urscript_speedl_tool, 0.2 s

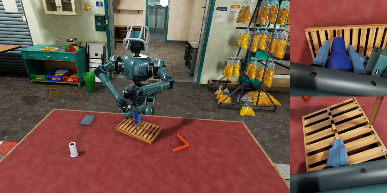R -26 803 1073, 65 59 -48, -59 0 -81, 0. L -36 692 980, -1 100 -1, -72 0 70, 36. Base. Camera 1625, 1 47 88, 100 -3 0

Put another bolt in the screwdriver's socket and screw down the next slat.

speedl(in_tool([0.000, 0.000, 0.000, 0.00, 0.00, 0.00]), a=5) # right
rq_move(254) # right
speedl(in_tool([0.004, 0.001, 0.008, 0.00, 0.00, 0.00]), a=5) # left
rq_move(255) # left
set_base([0.000, 0.000, 0.00])
